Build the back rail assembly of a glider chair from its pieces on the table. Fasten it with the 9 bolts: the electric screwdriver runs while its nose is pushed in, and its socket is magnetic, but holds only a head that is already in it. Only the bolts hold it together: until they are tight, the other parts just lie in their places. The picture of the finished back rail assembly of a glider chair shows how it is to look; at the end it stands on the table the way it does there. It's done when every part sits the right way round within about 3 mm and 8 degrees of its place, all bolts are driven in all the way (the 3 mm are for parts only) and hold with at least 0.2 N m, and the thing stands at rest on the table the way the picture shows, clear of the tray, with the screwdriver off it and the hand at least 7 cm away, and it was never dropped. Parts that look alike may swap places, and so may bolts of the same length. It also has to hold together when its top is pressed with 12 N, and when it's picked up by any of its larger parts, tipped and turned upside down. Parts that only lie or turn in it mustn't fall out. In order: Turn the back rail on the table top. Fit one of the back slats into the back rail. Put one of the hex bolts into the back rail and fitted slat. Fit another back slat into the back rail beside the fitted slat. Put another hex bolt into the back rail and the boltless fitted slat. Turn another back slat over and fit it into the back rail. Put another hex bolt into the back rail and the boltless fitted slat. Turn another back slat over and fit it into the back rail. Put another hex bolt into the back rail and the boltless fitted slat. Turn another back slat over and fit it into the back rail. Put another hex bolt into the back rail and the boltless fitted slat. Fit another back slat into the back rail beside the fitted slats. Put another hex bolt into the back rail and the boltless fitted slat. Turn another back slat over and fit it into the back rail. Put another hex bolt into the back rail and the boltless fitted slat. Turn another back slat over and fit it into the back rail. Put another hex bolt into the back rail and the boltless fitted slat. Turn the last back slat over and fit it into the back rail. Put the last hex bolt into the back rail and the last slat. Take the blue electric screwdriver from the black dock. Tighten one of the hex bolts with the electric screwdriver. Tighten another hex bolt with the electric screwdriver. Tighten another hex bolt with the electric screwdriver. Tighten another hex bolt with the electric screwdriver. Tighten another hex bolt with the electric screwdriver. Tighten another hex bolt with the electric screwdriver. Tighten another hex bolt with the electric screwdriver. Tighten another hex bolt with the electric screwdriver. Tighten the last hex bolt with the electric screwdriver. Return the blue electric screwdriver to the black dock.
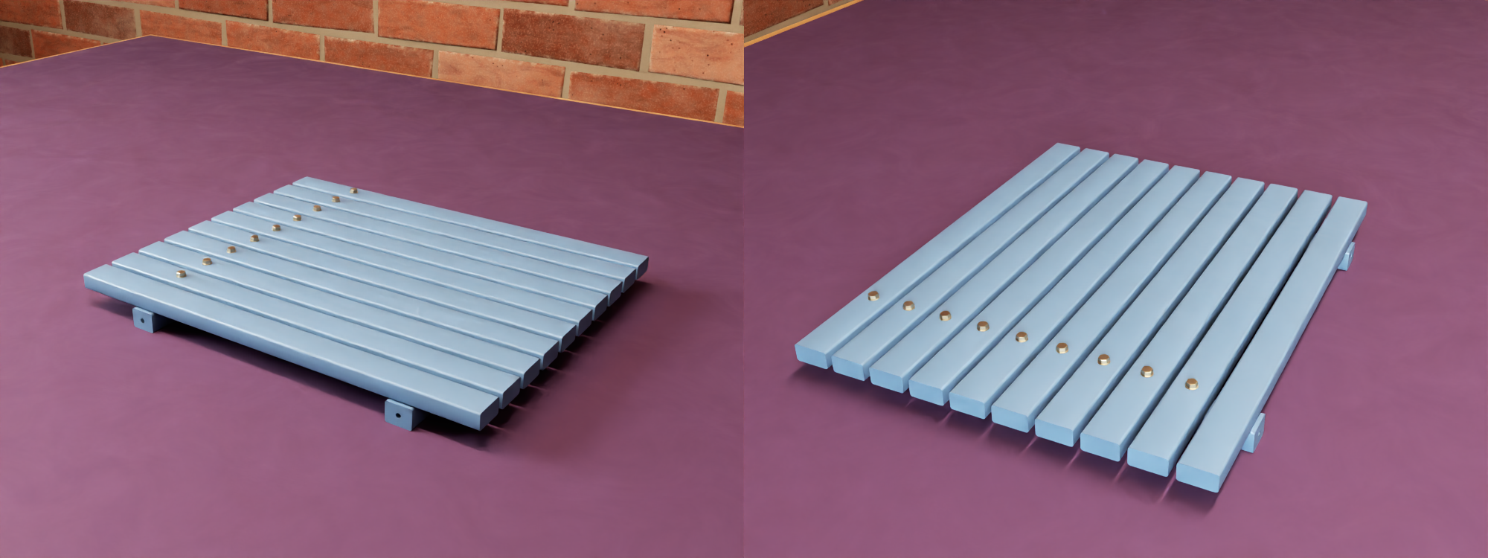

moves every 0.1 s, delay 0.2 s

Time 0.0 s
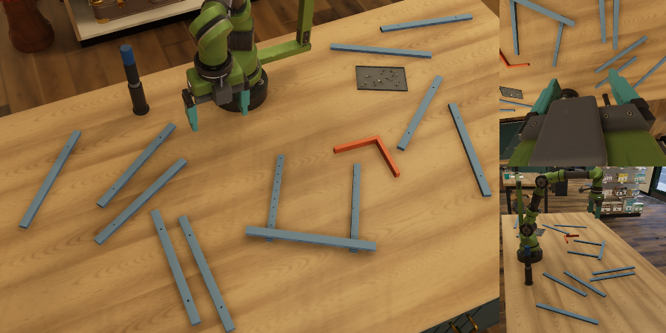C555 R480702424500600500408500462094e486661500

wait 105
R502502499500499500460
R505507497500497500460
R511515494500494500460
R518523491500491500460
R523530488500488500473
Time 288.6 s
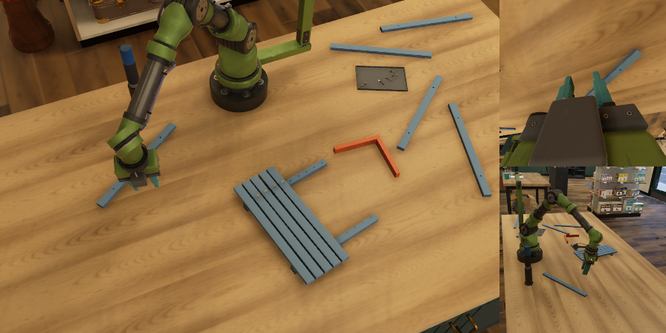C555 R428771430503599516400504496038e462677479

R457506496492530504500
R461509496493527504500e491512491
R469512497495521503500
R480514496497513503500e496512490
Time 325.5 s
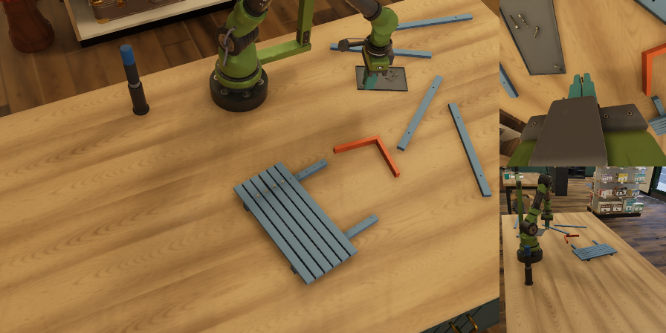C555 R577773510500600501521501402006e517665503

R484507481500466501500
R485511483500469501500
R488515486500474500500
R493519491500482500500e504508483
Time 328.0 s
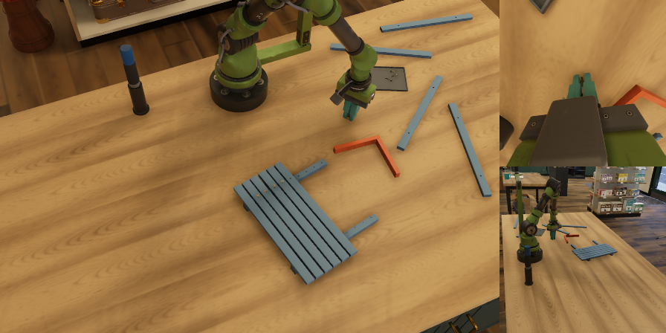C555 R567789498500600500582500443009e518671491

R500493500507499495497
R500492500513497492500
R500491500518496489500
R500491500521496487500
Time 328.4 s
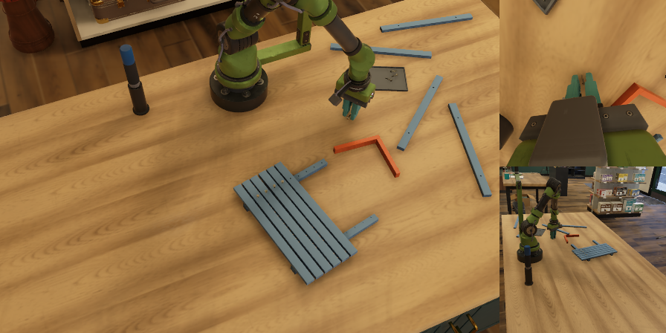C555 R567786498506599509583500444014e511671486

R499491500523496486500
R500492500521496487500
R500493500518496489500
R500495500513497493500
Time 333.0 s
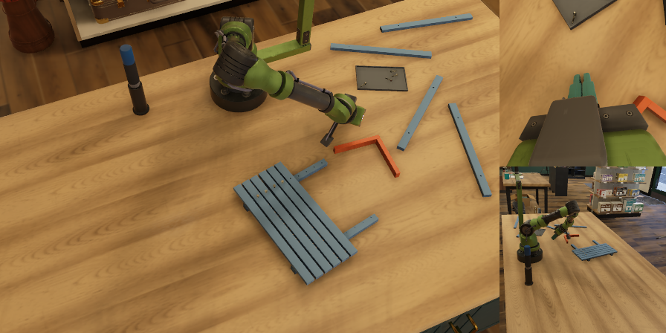C555 R566786498527577557591500457006e488695457

R496479493496502502500
R492478485492503505500
R486480476486506508500
R481486468480508511500
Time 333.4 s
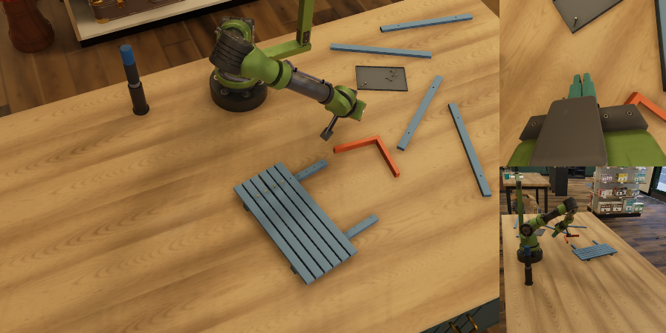C555 R565779496526581553590500455006e485686463

R476492462477510514500
R474496458476511516500
R473498457476511518500
R472500457477511519500
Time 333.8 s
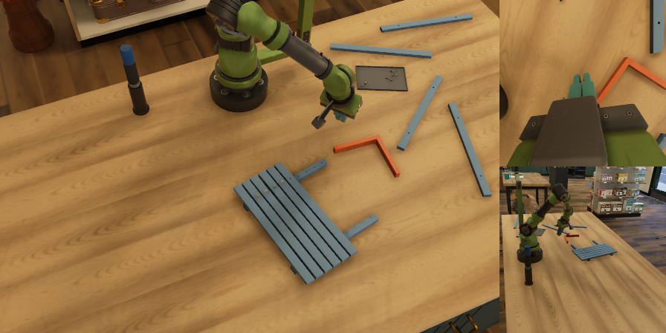C555 R555773481515596522583500444006e488668484

R472501457477511520500
R473501456477511521500
R474502455478511522500
R474504456480511523500
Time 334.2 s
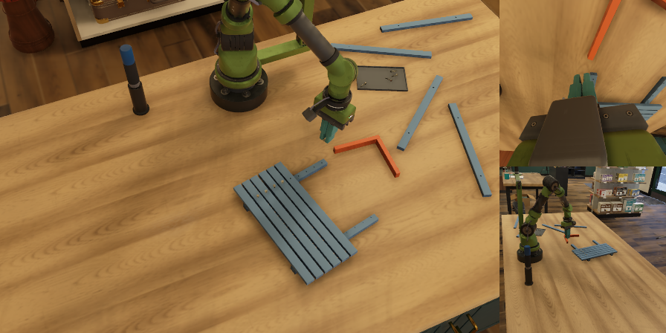C555 R543773462486598487572501430006e499665491

R476506459482510522500e529521476
R480508466485508519500
R484510475489506514500
R490509485494504509500
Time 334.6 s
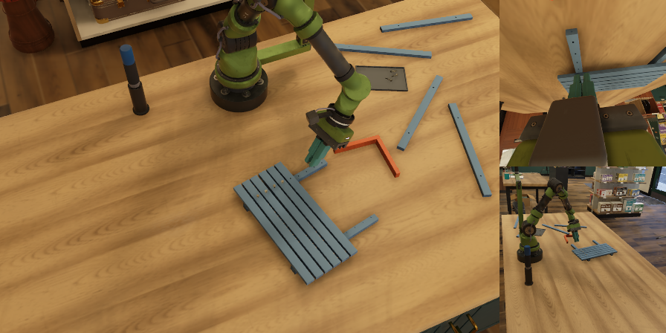C555 R532775444453581466559501419006e511673482

R495506492497502505500
hold
hold
hold
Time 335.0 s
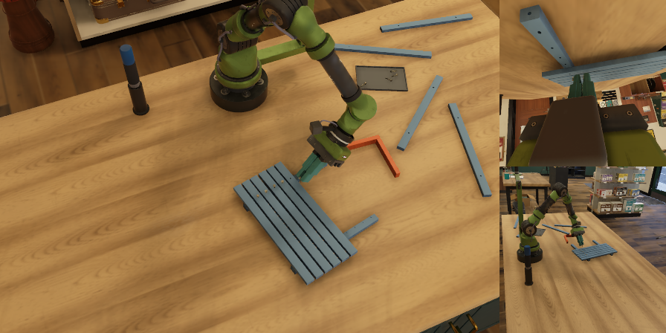C555 R528778438441572462555500416006e515677479

hold
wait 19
R499501501
R496501504501500500500
R493502507503500500500
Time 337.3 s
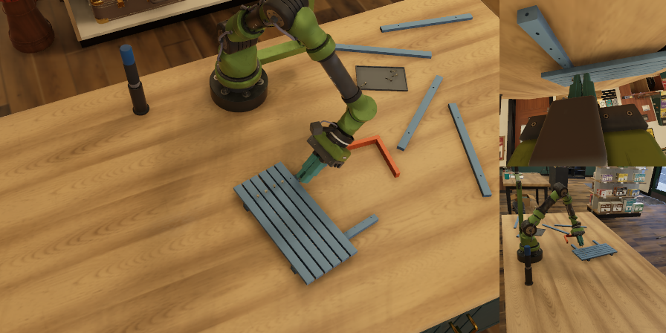C555 R528778438442572462555500416006e515677479

R490503509504500500500
R490503510504500501500
R492502508503500501500
R495501505
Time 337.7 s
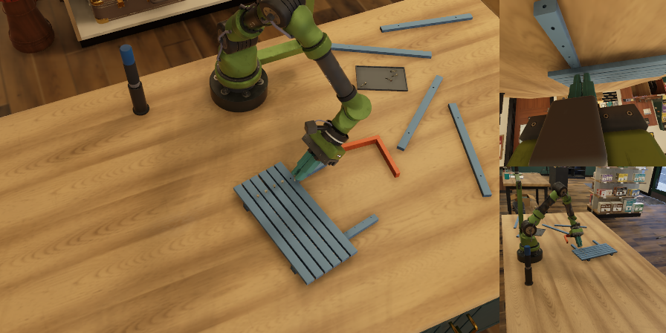C555 R524779442441573466555505416006e513676480

R498501502
R499502501
hold
R500501500
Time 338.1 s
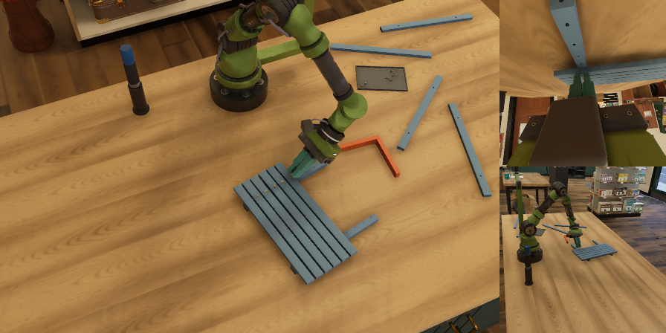C555 R523780443441574467555506417006e513676480

R500501500
R500502500
hold
R500501500
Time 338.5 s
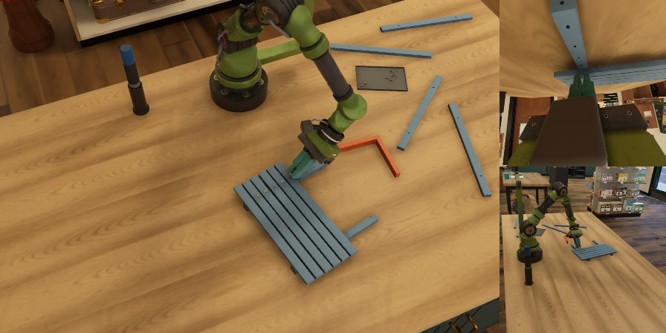C555 R523780443441573467555506417006e513676479

R500502500
hold
hold
hold
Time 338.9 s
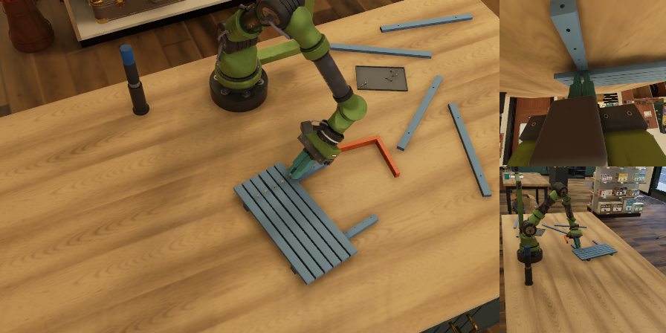C555 R523781443441573467555506417006e513676479

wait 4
R500501501
hold
R500500501500500500506
R500500501
hold
hold
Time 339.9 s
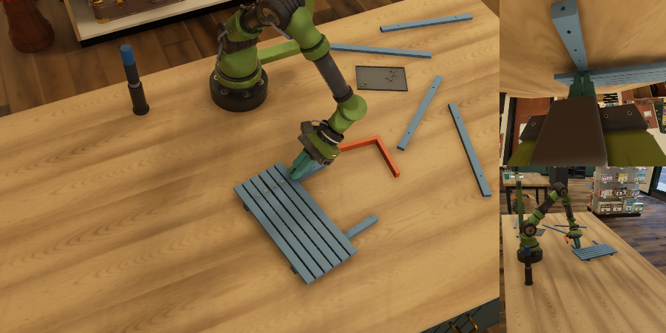C555 R523781443441573466555506417006e513676479

hold
hold
hold
hold
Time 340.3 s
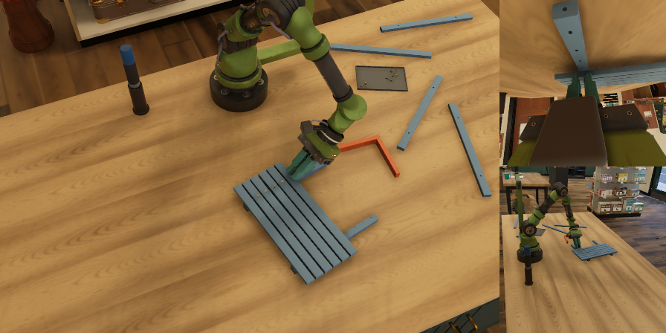C555 R523781443441573467555506417012e513676479

hold
hold
hold
hold
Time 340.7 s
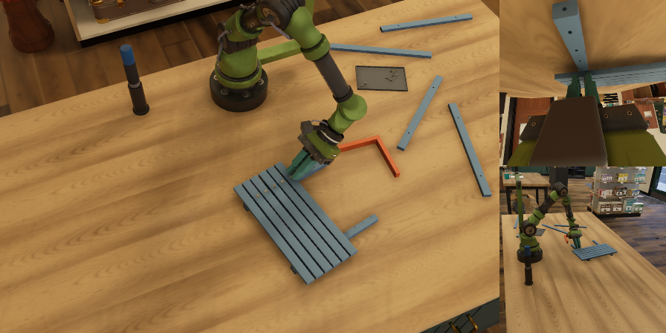C555 R523781443441573467555506417012e513676479

hold
hold
hold
hold
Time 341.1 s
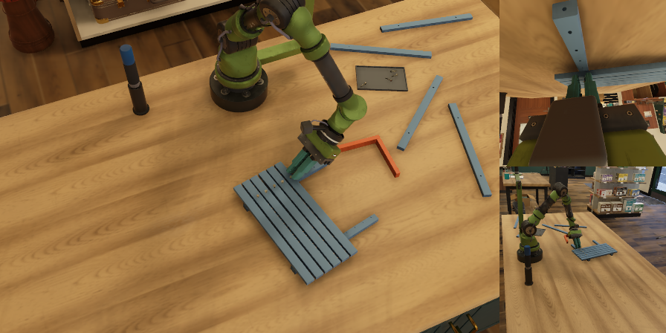C555 R523781443441573467555506417012e513676479

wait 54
R500499500
R500496500
R503492499500500500526
R508488499
R517486498
R527487496
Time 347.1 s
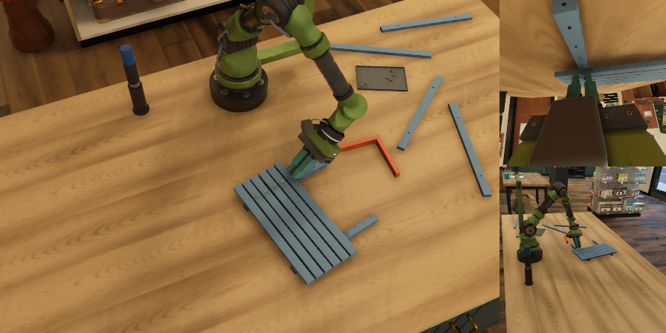C555 R524779443441573467555506416012e513675481

R536489496501500499500
R543493498
R547496499500501500500
R550497501500501500500e527521496
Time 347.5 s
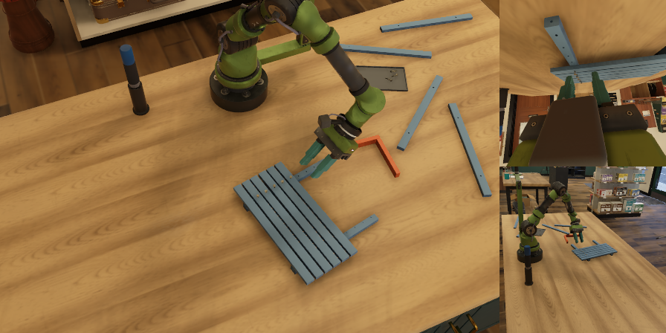C555 R537773442442574467555506417038e520678481

R551497505500501499500
R550497508
R548497511501501499500
R545499516501501498500
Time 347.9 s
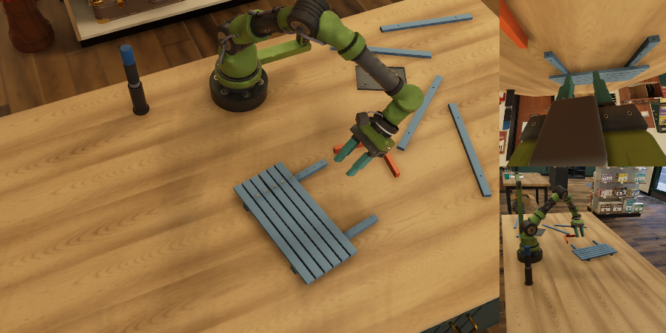C555 R560771443441575469553506416038e533687481

R543499521501501498500
R542499525501502498500
R541499529501503497500
R538500533501503497500
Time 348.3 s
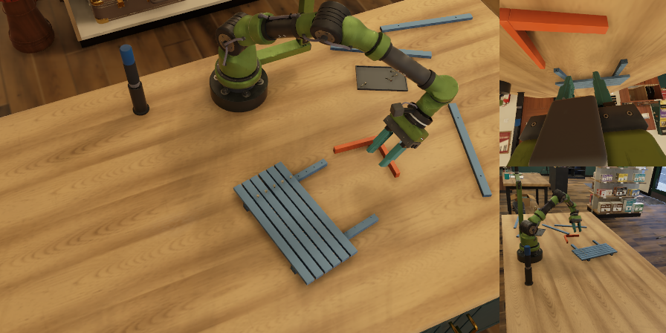C555 R580771451442576471552507415038e546697487

R535501535501503497500
R532501537501503496500
R529501539502503496500
R525501542502504496500
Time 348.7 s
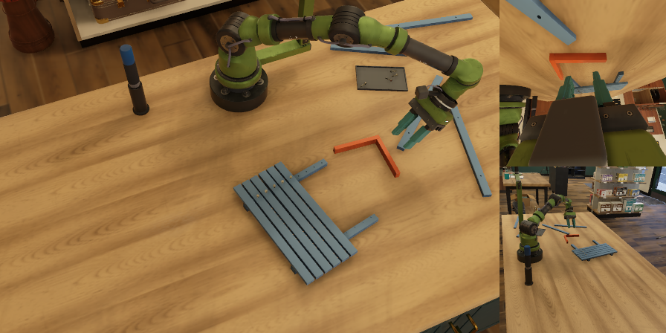C555 R596771466444579475548506412038e556706497

R521500544502505495500
R516500546502505495500e505504514
R512501548502506495500
R508500549502506494500
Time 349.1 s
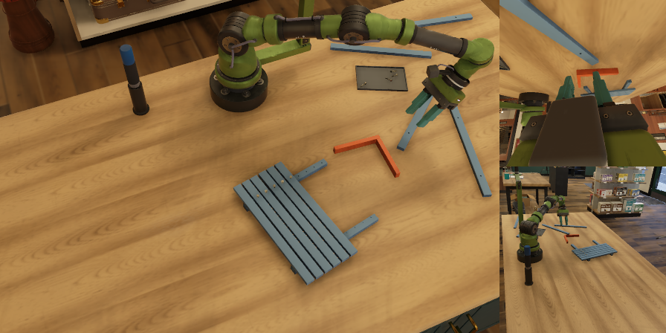C555 R607771486449584481542506409038e560711506

R504499550502506493500
R499499550502507493500
R495500550502508493500
R491501549502508493500
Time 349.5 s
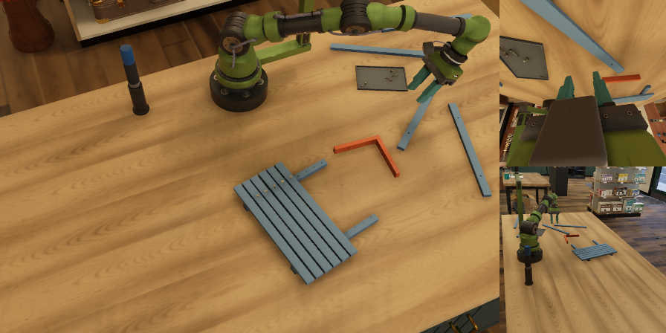C555 R610771508455589488534504406038e559705509

R487502548502508492500e488480493
R483502546502509491500
R480502544502509491500
R477501543501510491500
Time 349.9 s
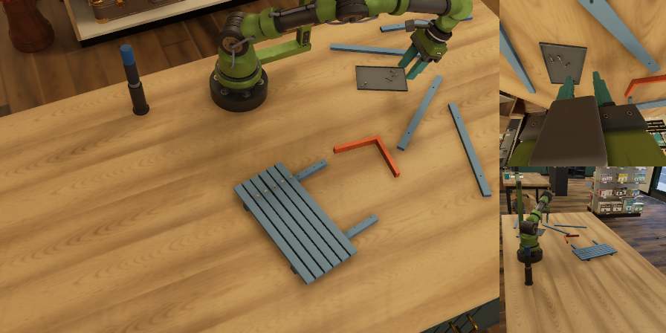C555 R605771530465594495523504403038e553695507

R473500541500510491500
R469500537500510491500
R466501534500510491500e481477500
R464502533500511490500
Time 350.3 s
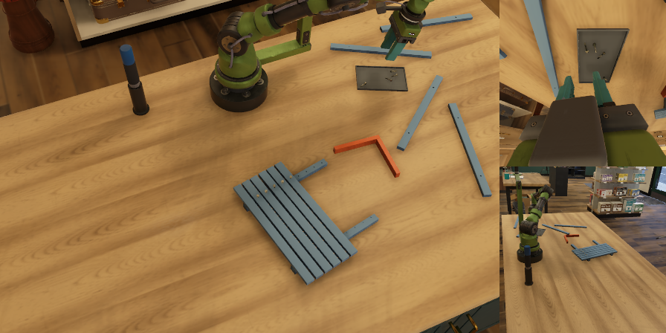C555 R594772548478598500509502400038e546685508

R464504531500511491500
R467508526499509492500
R473511520499507493500
R481512514499506495500
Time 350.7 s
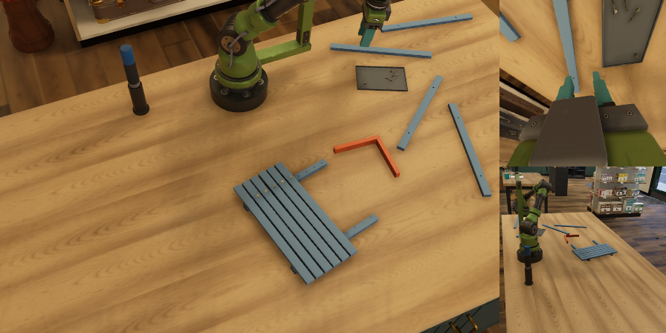C555 R578773562493600501494501400038e538676512

R489512508500504497500
R496510503
R499507501
R500503500
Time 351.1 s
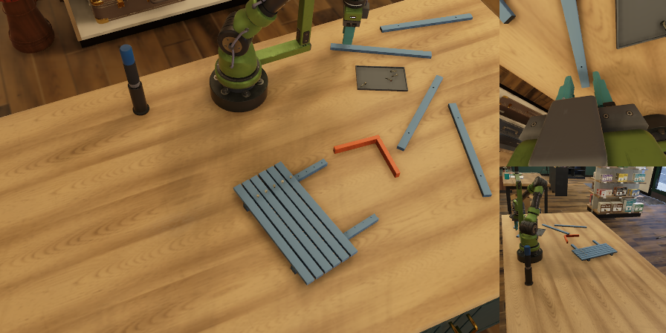C555 R571779568500600500487500401038e537674516

hold
hold
hold
hold
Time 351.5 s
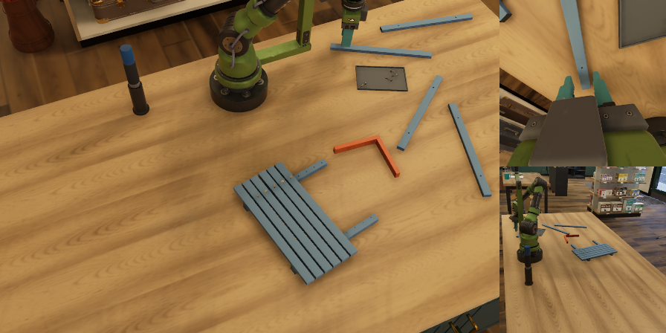C555 R571780568500600501487501401038e537675516

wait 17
R501501500
R506502499
R512504498
R518506498
R524507497
R523509496
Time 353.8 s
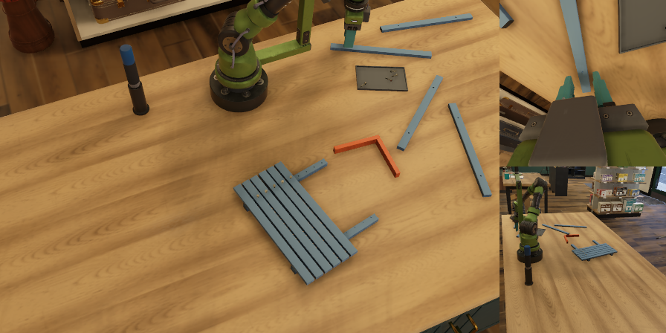C555 R574781567500600501487501401038e540677516

R519510498
R512510499
R504508499
R501505499500501500500
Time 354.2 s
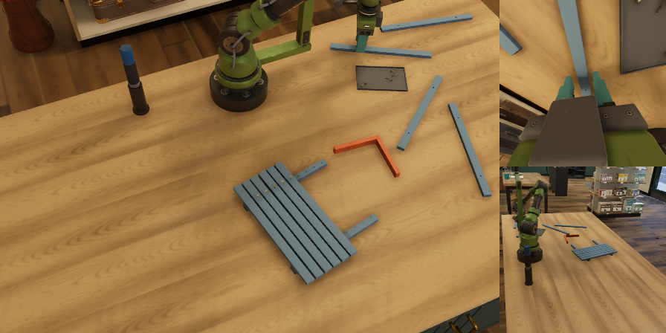C555 R584785566500600501487501401038e545682516

hold
hold
R500500500500500500497
hold
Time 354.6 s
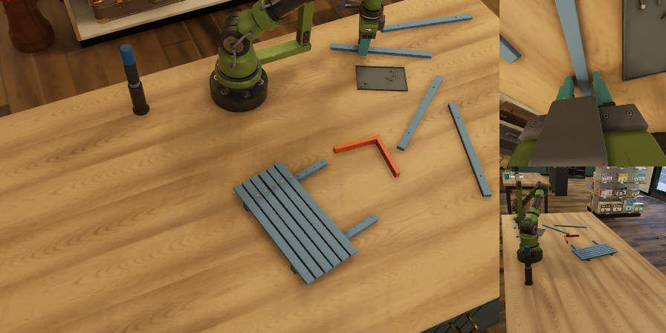C555 R584787566499600501486501401038e546683516

hold
R500500500500500500497
hold
R500500501500500500497
hold
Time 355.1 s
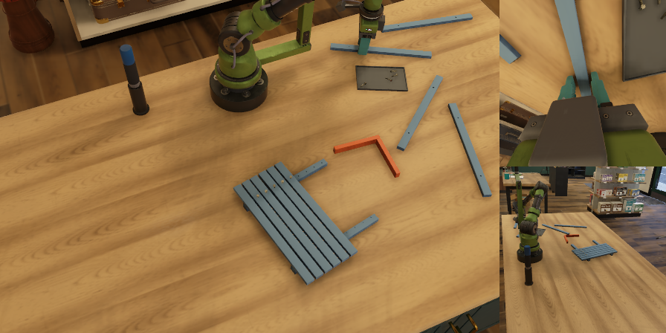C555 R584787566499600501486500401033e546683516

R500500500500500500497
hold
R500500500500500500497
hold
